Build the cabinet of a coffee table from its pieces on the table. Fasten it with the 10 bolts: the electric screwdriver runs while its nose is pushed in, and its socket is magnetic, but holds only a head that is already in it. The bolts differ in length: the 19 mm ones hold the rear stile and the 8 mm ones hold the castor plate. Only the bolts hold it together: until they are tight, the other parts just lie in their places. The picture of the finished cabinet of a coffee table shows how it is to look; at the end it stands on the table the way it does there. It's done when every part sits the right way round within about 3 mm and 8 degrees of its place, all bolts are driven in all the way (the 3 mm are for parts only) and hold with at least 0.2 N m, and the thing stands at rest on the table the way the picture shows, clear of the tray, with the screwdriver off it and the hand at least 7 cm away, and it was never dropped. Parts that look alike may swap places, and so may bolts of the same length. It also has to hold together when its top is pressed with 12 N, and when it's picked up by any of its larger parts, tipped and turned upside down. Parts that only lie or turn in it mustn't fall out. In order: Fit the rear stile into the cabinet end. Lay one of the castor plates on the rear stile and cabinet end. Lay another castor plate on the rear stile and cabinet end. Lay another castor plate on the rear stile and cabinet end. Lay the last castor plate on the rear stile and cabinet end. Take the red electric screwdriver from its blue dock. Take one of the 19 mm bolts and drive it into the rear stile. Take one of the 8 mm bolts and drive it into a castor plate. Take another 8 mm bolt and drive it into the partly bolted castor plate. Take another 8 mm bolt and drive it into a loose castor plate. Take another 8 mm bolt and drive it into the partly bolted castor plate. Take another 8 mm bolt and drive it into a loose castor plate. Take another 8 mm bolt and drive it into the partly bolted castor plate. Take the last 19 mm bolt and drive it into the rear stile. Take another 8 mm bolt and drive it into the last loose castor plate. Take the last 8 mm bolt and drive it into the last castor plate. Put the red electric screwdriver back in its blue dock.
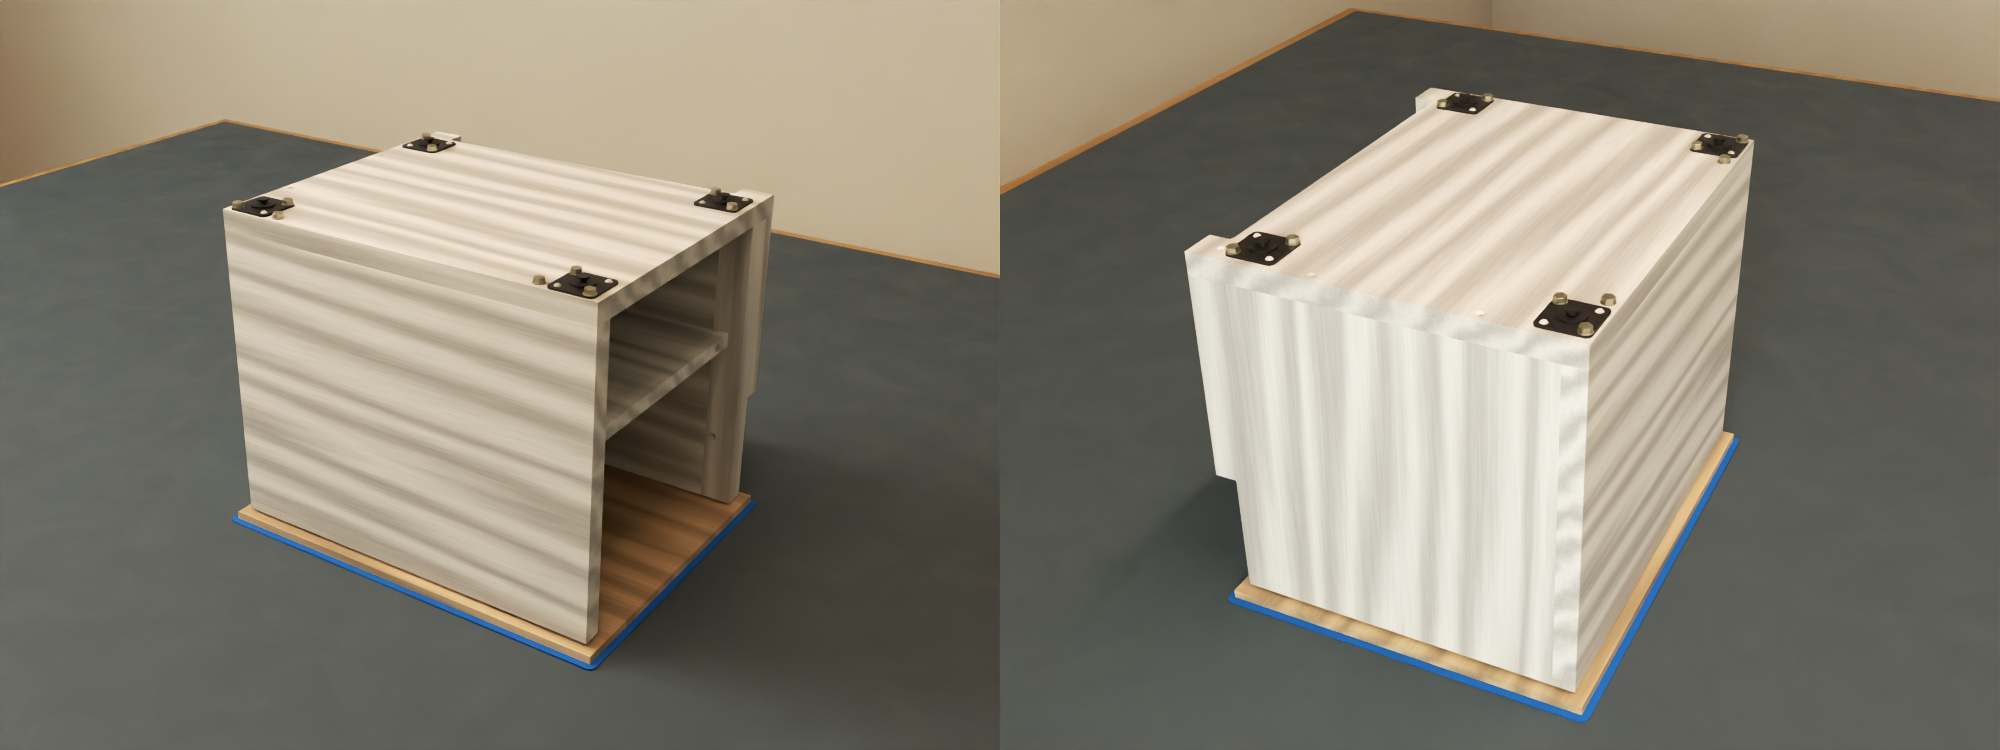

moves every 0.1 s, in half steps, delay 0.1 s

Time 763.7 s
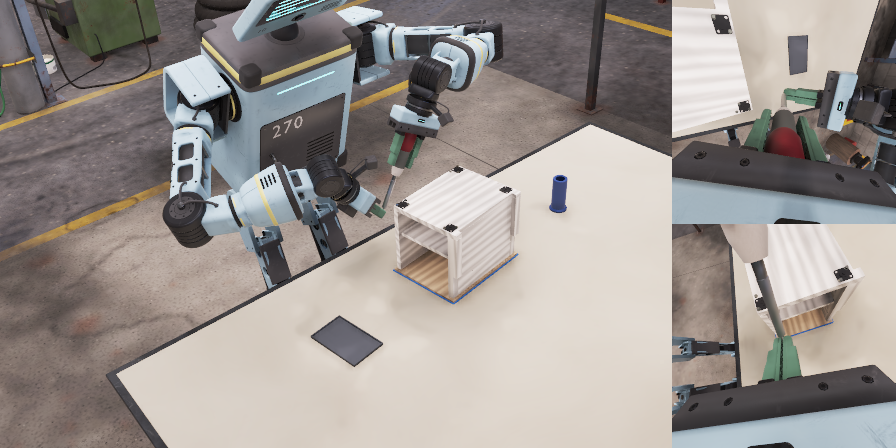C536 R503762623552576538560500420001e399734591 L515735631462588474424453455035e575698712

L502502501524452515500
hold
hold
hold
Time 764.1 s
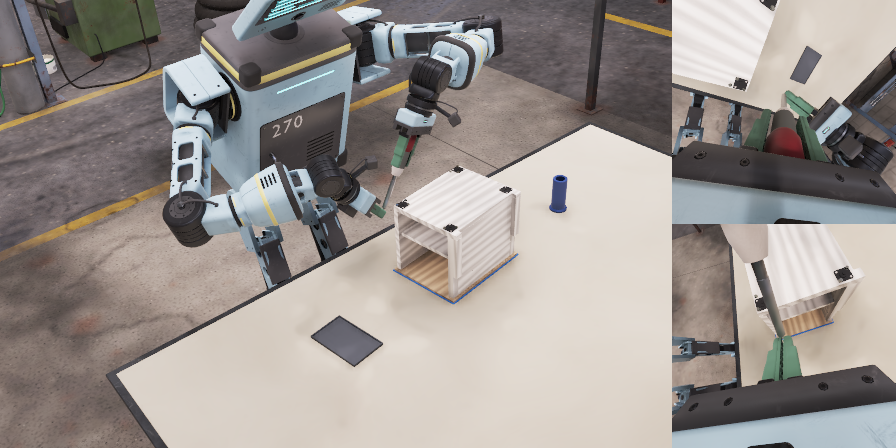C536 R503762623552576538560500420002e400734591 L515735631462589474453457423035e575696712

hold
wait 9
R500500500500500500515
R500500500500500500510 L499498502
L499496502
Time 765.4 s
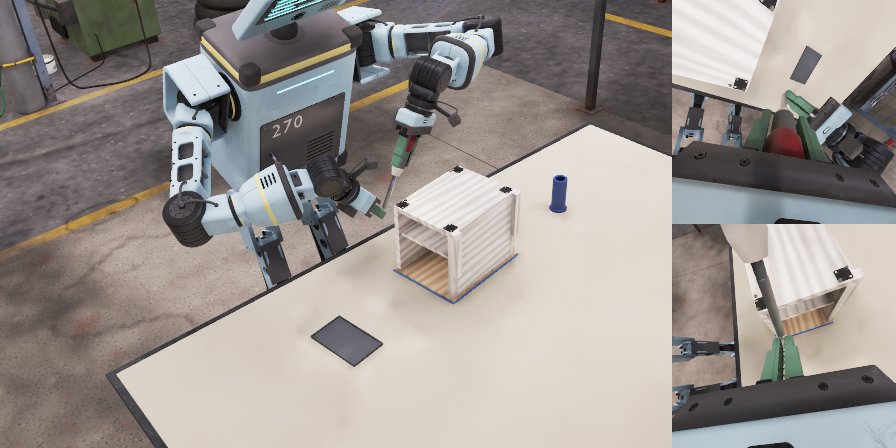C536 R503762623552576538560500420012e399734591 L515735632462589474453457423035e575696712

hold
L502496501
R494494498 L506488502
R487484493 L515480506
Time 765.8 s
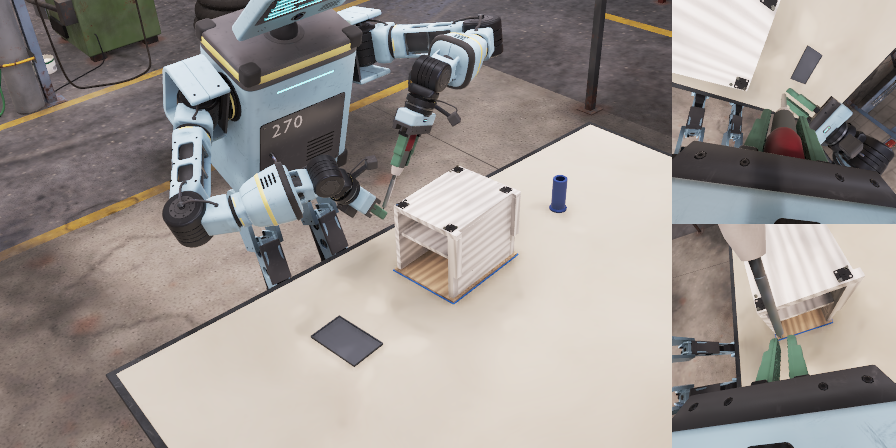C536 R502762623552576538560500420012e399734591 L516734632462589474453457423035e575695713

R476476485499500502500 L541480512504500495500
R462474477496500505500 L569484518505500489500
R443484469491500513500 L589488520508502486500
R428498463486500519500 L598494522510504483500
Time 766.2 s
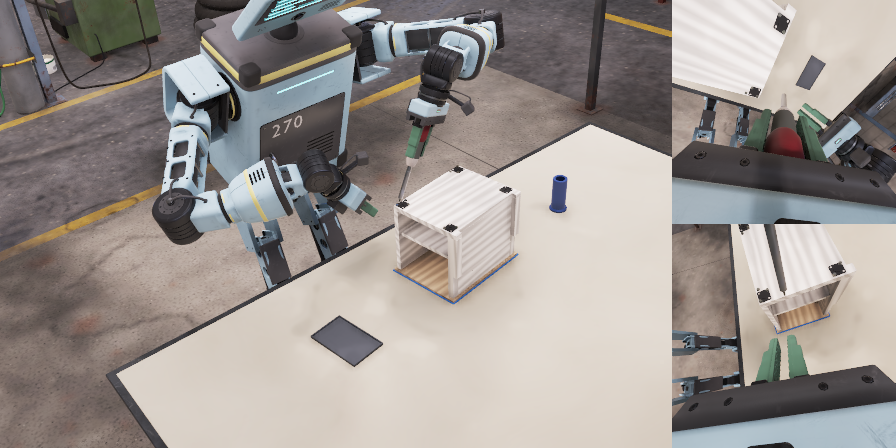C536 R496757619550579536559499420012e395731590 L527731635467591477451462422035e576694716

R419506459484500523500 L602500522513504482500
R413506457482500524500 L604502524513504482500e505486521
R411504455482500524500 L604502526511504481500
R409504451481500526500 L606502527512504479500
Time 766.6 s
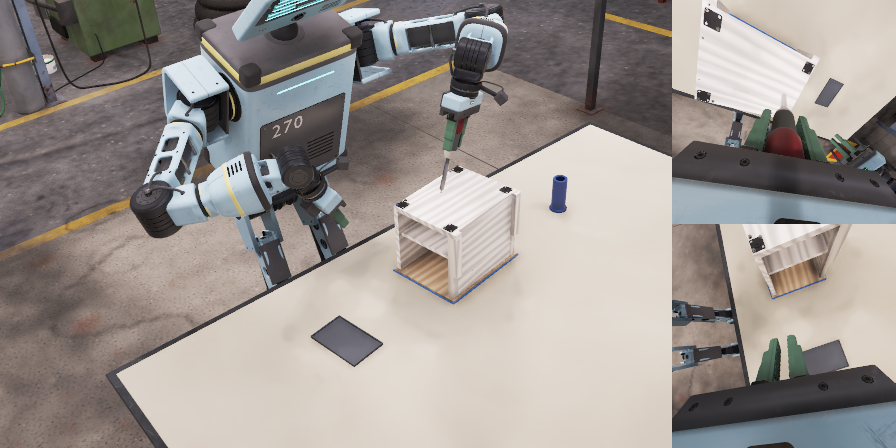C536 R475758608534591524559499420012e382724589 L552731641480597488443478421035e578691723

R409502451483500527500 L607500526512504479500
R408502450483500527500 L607500523511504481500
R409500451482498524500 L600502523513504482500
R412498454482498524500e457472511 L587508523512502484500
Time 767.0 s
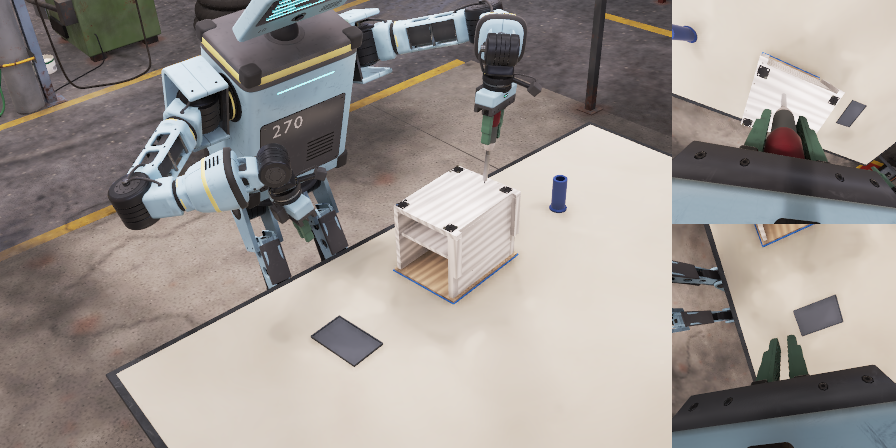C536 R458758598518598512560499420012e374720590 L572731646491600496439491421035e578691725

R422500461485500524500 L563518516507502487500
R433500466486500519500 L539526508503502492500
R453502476491500513500 L518528503
R475500484494500508500 L506522502501500498500
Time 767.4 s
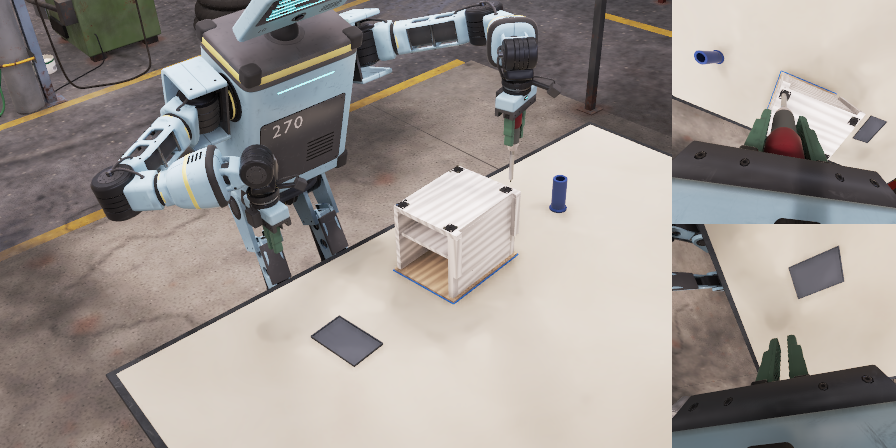C536 R441758589502600501560499420012e364715593 L584737649499600501438500422035e578692725

R489500492 L499512502
hold
hold
hold
L500498500
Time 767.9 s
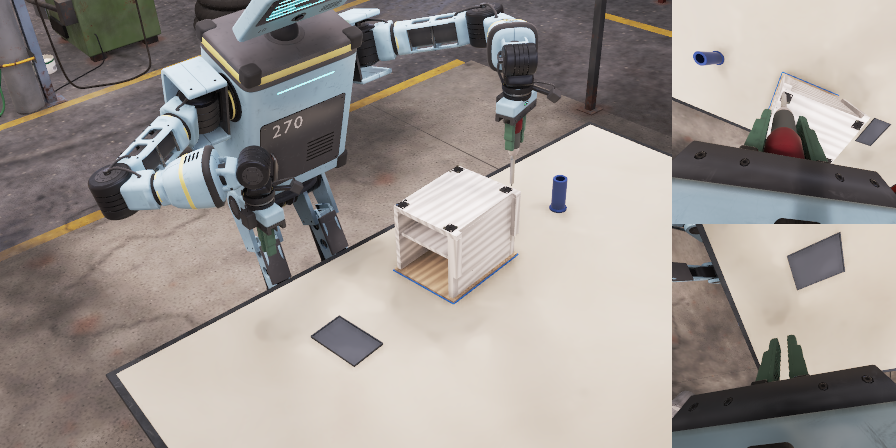C536 R440758588500600499560499420012e363715593 L584739650499600502438501422035e578693725

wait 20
L500504500
L501508498
L500508500
L500504500
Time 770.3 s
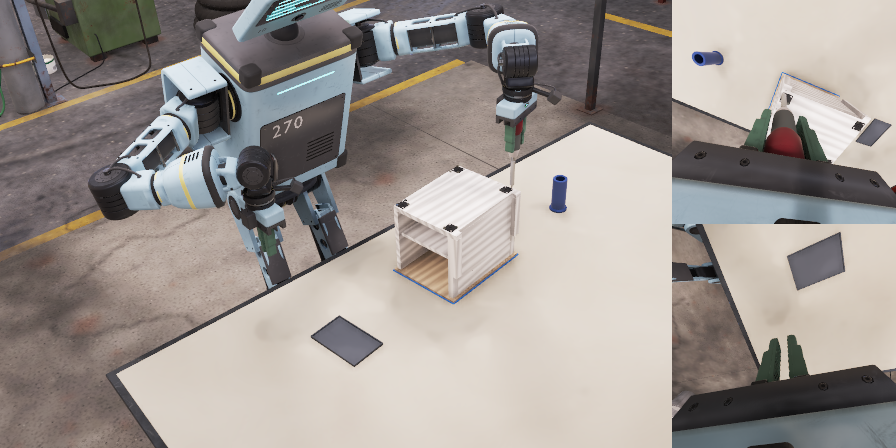C536 R440758588500600499560499420012e363715593 L584740650499600502438501422035e579694725

L500504500
L500504500
L500504500
L500504500
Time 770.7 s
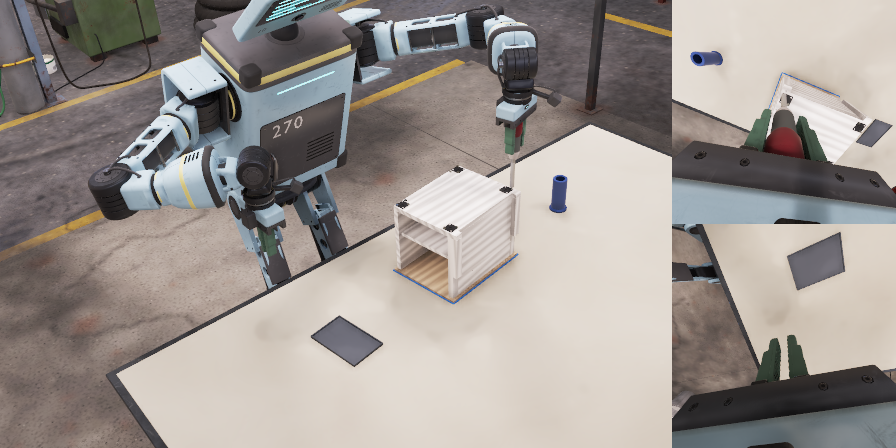C536 R440758588501600499560499420012e363715593 L584741649499600502438501422035e579694725

hold
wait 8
L500500500
L499502502
L499504502
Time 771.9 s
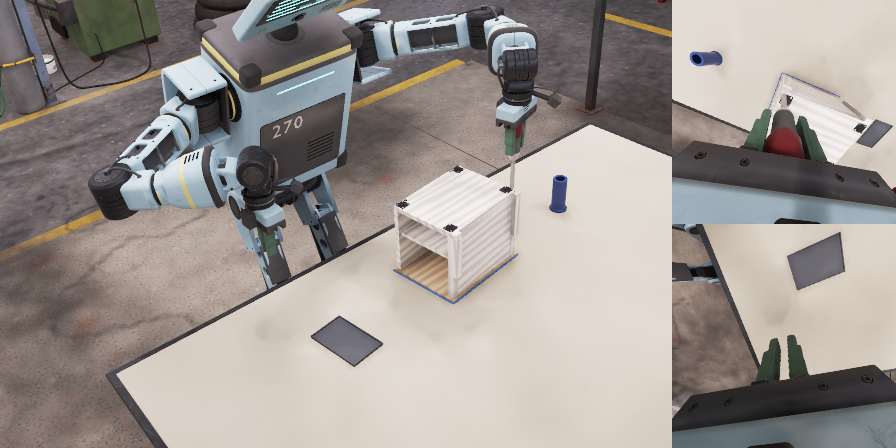C536 R440758588501600499560499420012e363715593 L584742650499600502438501422035e579695726

L500504500
L500506500
L502508501
L502510501
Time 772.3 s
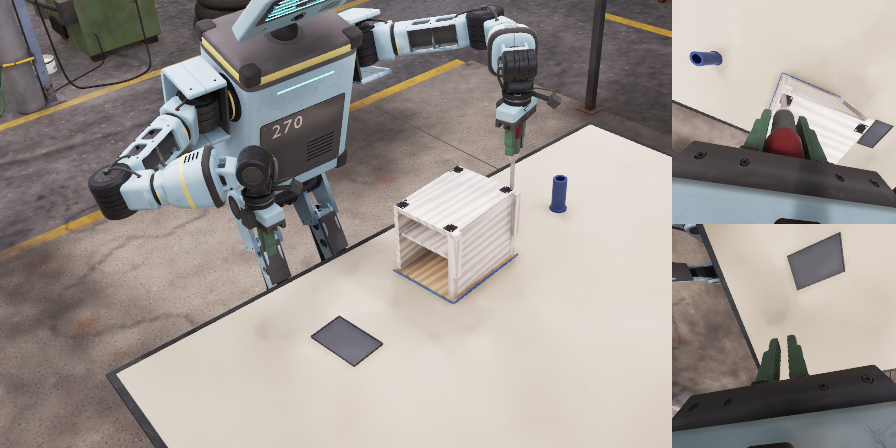C536 R440758588501600499560499420012e363715593 L584742650499600502438501422035e579695726

L500510500
hold
L500508500
L502508501
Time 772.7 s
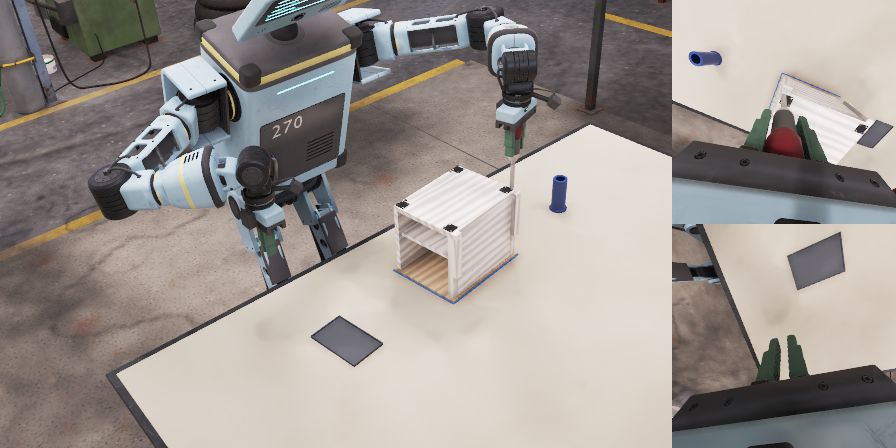C536 R440758588501600499560499420012e363715593 L584743650499600501438501422035e579695726

hold
hold
hold
hold
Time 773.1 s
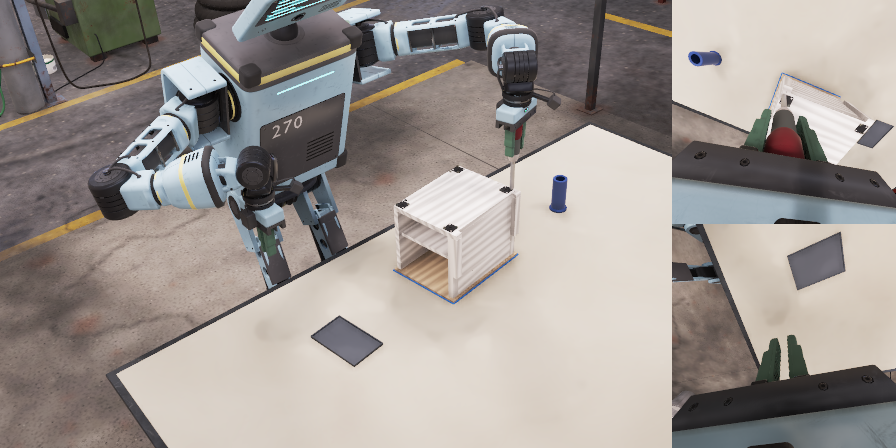C536 R439758588501600499560499420012e363715593 L584743650499600501438500422035e579695726

hold
L499508502
hold
L500508500
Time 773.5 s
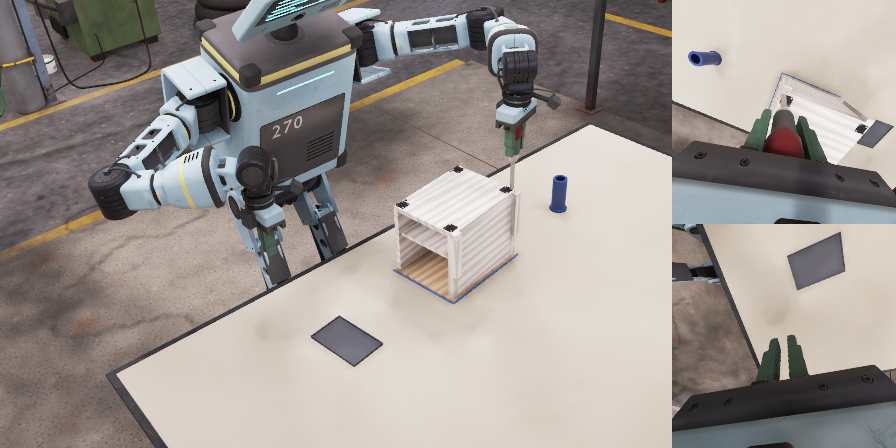C536 R440758588501600499560499420012e363715593 L584743650499600501438500422035e579695726

hold
hold
L500508500
L501508498
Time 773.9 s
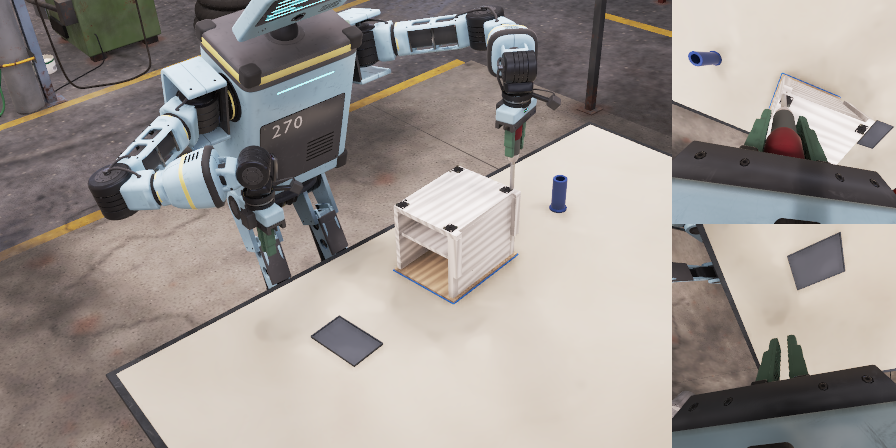C536 R440758588501600499560499420012e363715593 L584743650499600501438500422035e579695726

hold
hold
hold
L503508500
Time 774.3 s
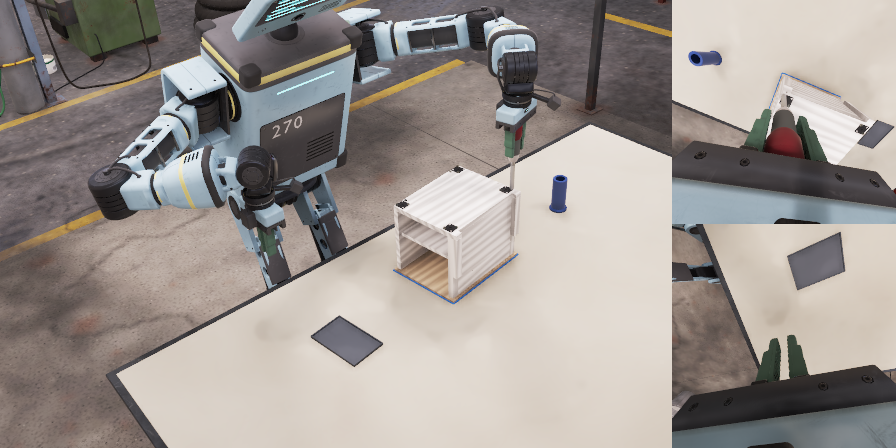C536 R440758588501600499560499420012e363715593 L584743650499600502438501422035e579695725

Le499496502
hold
hold
L502510501
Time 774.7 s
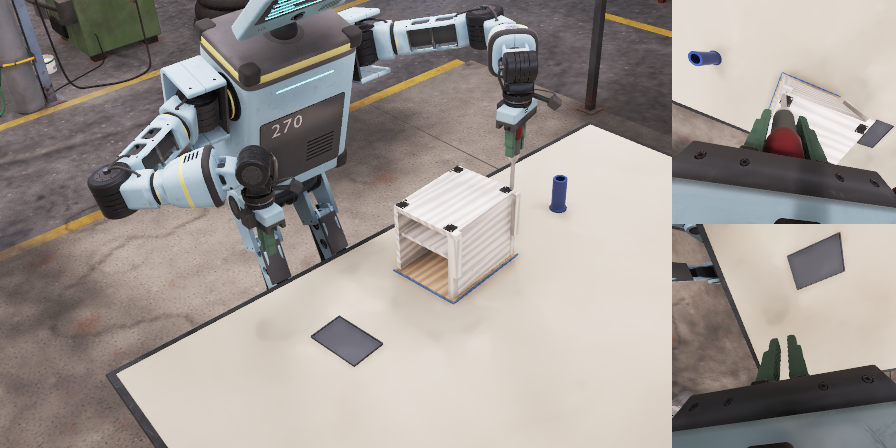C536 R439758588501600499560499420012e363714593 L584743650498600502438500422035e579694726

L500508503
hold
L500508500
L500508500
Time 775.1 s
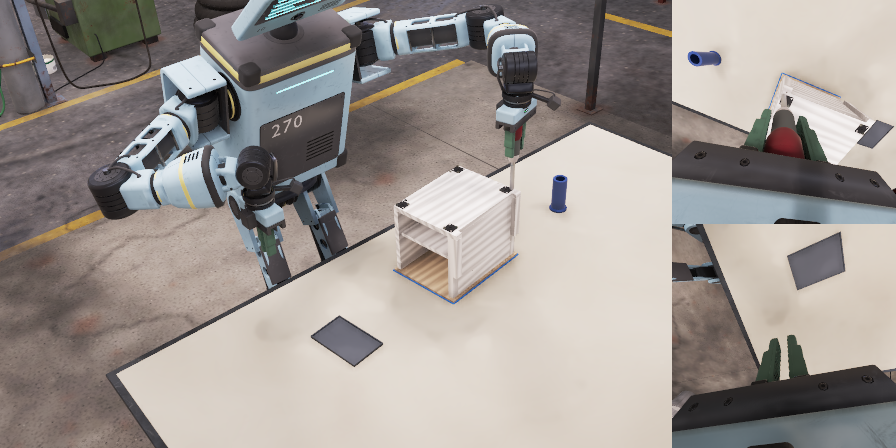C536 R439758588501600499560499420012e363714593 L584743650499600501438500422035e579694726

hold
hold
L501508498
hold
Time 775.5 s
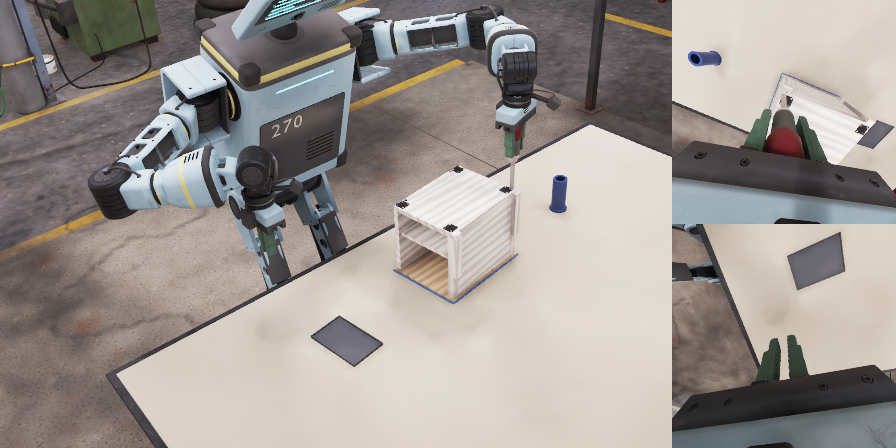C536 R440758588501600499560499420012e363714593 L584743650499600501438500422035e579694726

L500508500
L502510501
hold
hold
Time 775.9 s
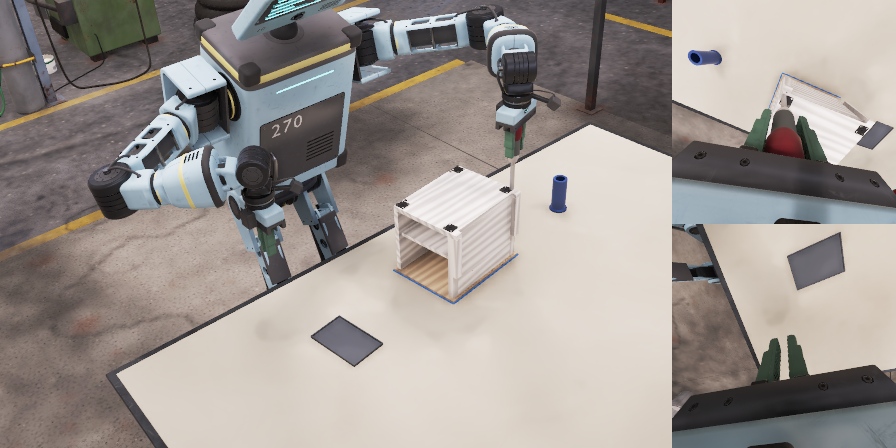C536 R439758588501600499560499420012e363714593 L584744650499600501438500421035e579695726

hold
hold
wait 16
L500506500
L502498501
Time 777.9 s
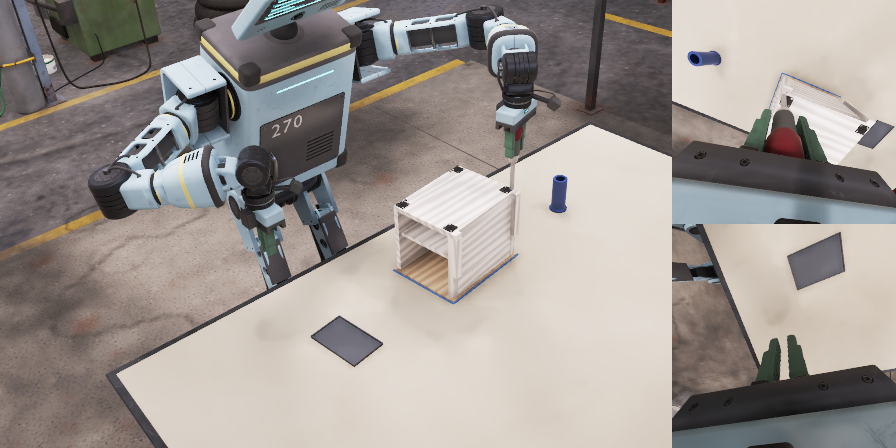C536 R440758588501600499560499420012e363714593 L584744650499600501438500422035e579694726

L502488501
L500480500
L504466505
L511458515
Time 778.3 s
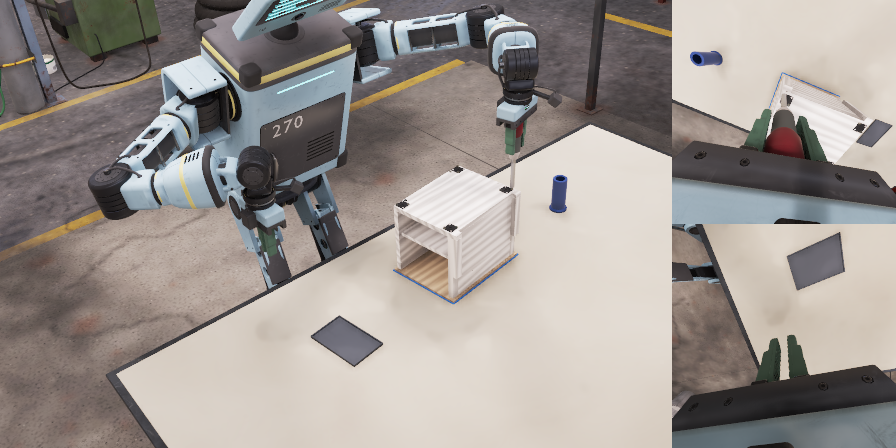C536 R440758588501600499560499420012e363714593 L585739650499600501438500422035e579693726

L525466530
L545492547
L556520563
L558532567
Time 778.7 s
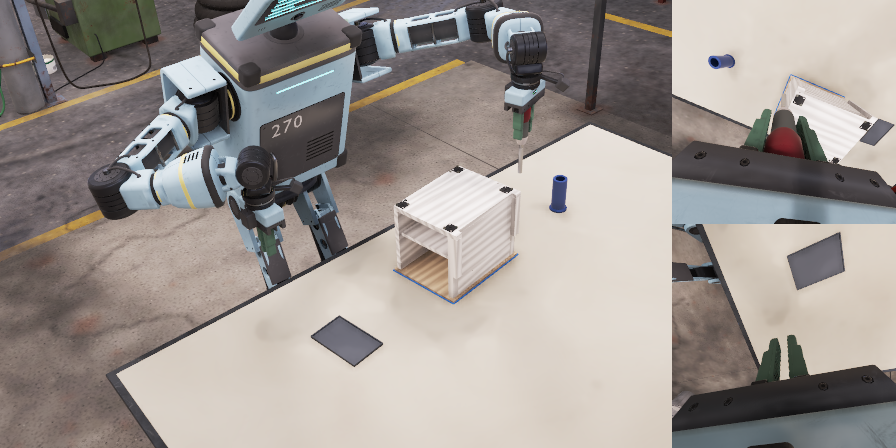C536 R440758588501600499560499420012e363714593 L592736658499600501438500422035e579692731

L558534567
L558536569
L561536569
L561536566e502512546
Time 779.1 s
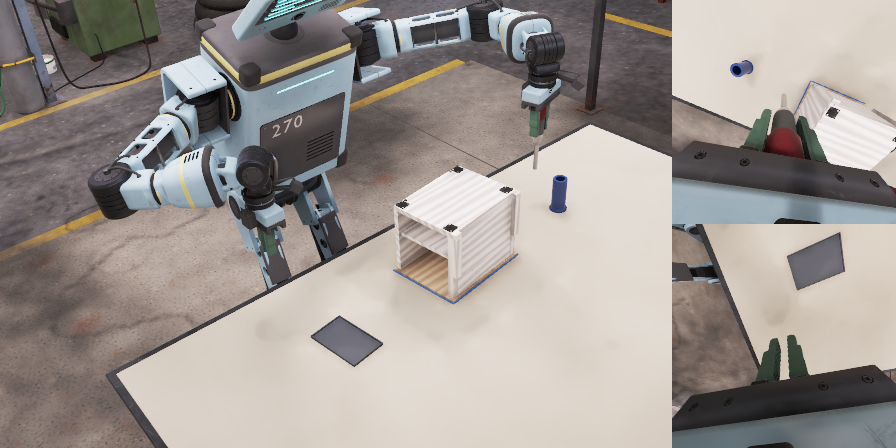C536 R440758588501600499560499420012e363714593 L605744674499600501438500422035e581697744

L560536563
L559536565
L556532563
L553534560
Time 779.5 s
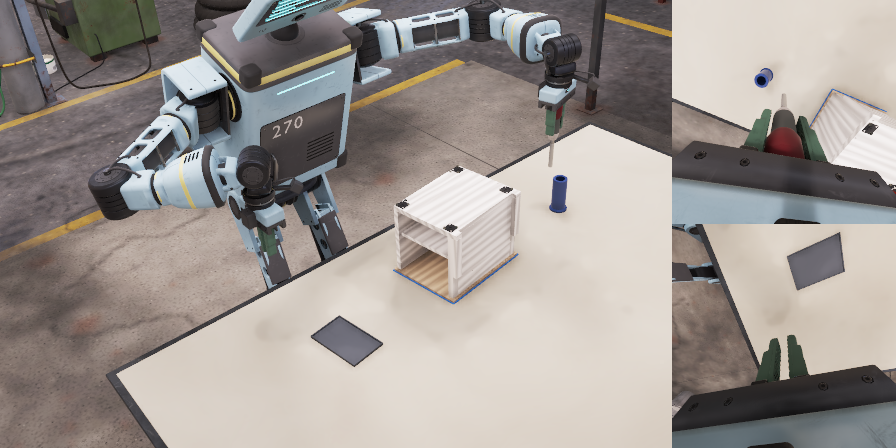C536 R440758588501600499560499420012e363715593 L618752688498600501438500422035e581700754

L545532550
L528534533
L515534516
L507528507
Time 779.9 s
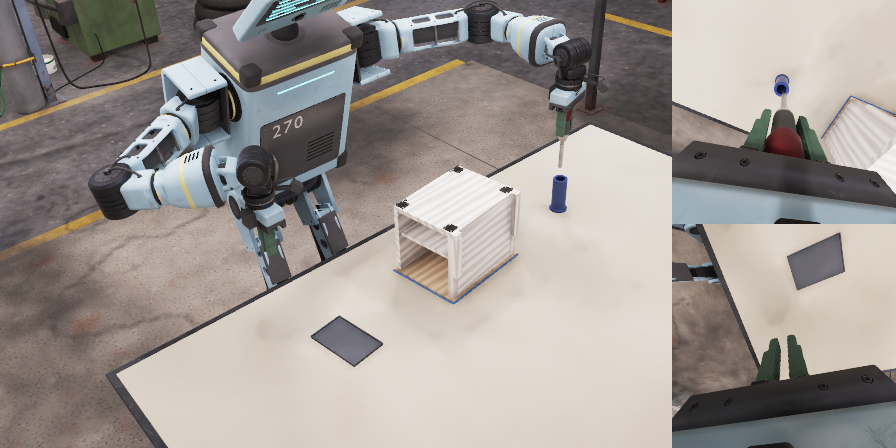C536 R440758588501600499560499420012e363715593 L626760698498600501438500422035e581704759

L502518501
L500508500
hold
hold
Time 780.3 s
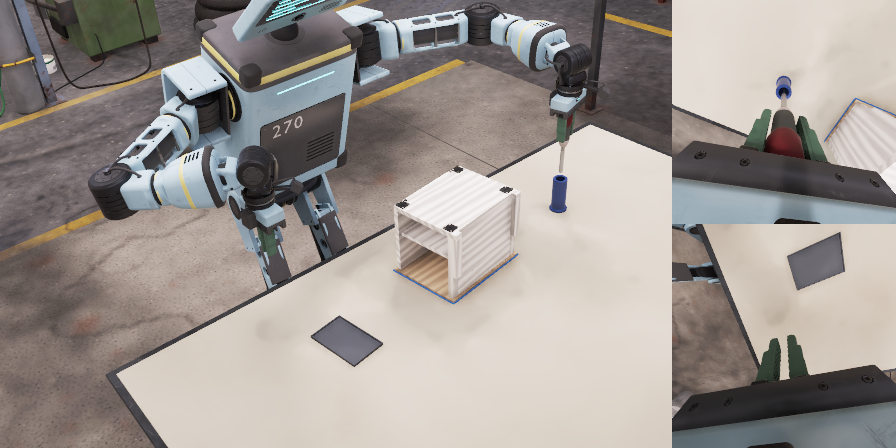C536 R440758588501600499560499420012e363715593 L627764698499600501438500422035e581705759

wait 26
L500504500
L502512501
L502522501
L500528500
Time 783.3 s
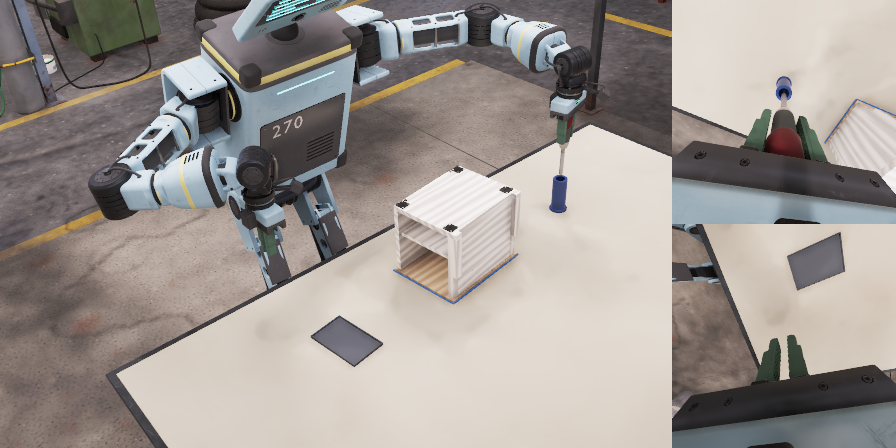C536 R440758588501600499560499420012e363715593 L627767698499600501438500422035e581706759

L500540500
L500550500
L500556500e501510491
L500556500
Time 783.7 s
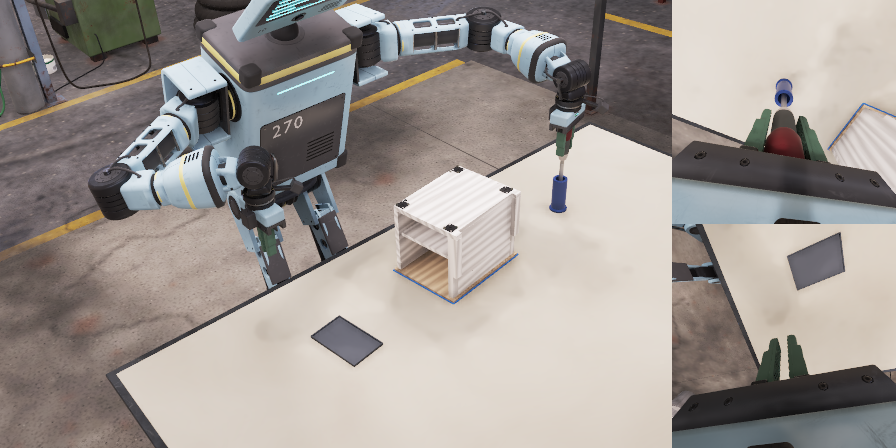C536 R440758588500600499560499420012e363715593 L627778698498600502438500422035e581709757

L498550499
L498546499
L500534500
L499520502
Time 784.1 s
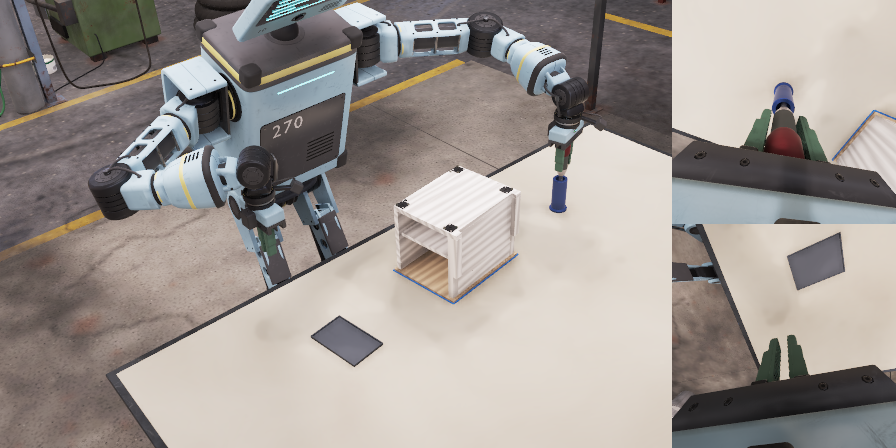C536 R440758588500600499560499420012e363715593 L627788698499600501438500422035e581712755

L499512502
L500512500
L501512498
L500512500
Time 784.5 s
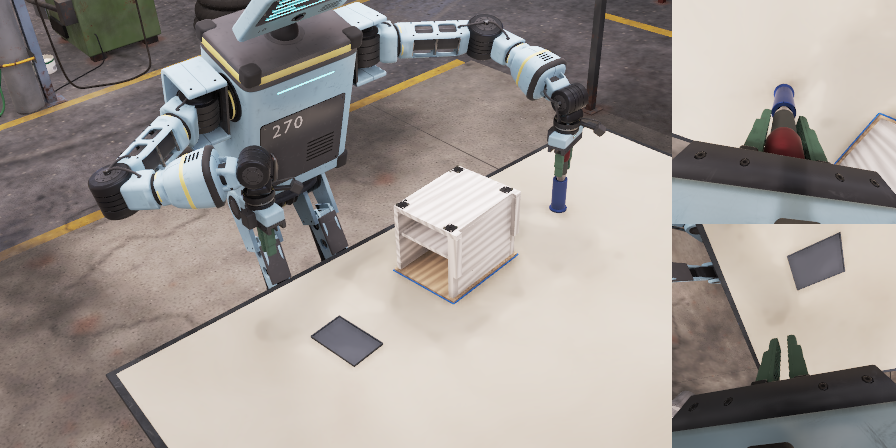C536 R440758588501600499560499420012e363715593 L627791698499600501438500422035e581713755

L500506500
hold
hold
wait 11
L501502498500500500515
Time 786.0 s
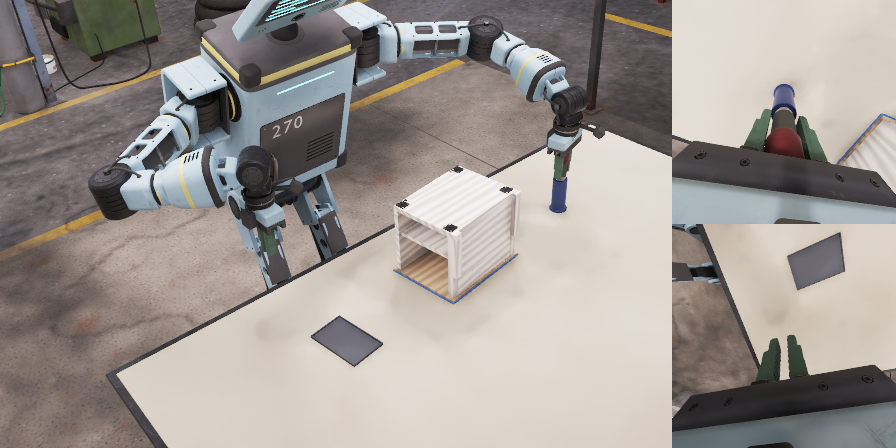C536 R440758588501600499560499420012e363715593 L627792698498600501438500422035e581714754

hold
L501500498500500500516
L502500501
L500496500
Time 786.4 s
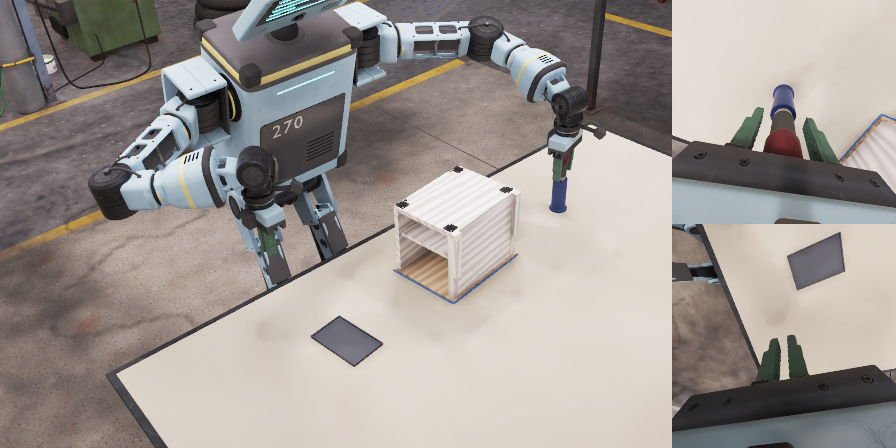C536 R440758588500600499560499420012e363715593 L627793698498600502438500422056e581714754

L500486500
L500468500
L500446503
L499430504
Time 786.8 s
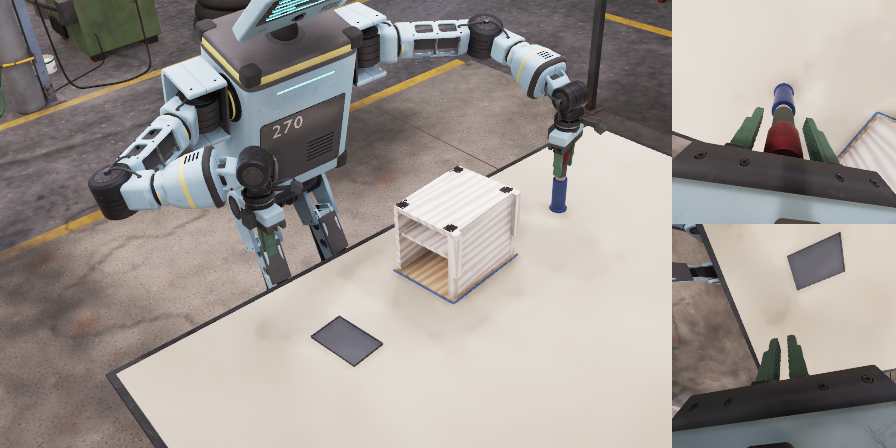C536 R440758588500600499560499420012e363715593 L627788698498600502438500422056e581713755

L499418502
L496414499500500500500
L498418499
L500432500
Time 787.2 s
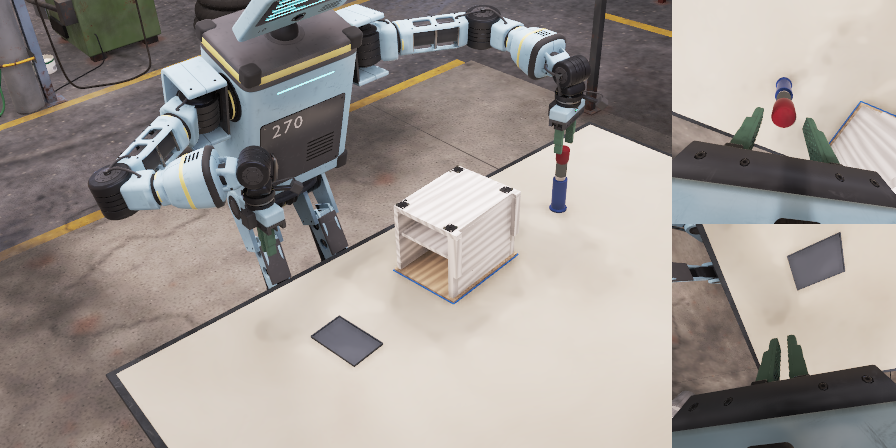C536 R440758588501600499560499420012e363715593 L626769698499600501438500422056e581707759

L501452498e500480500
L501472498
L500488500
hold
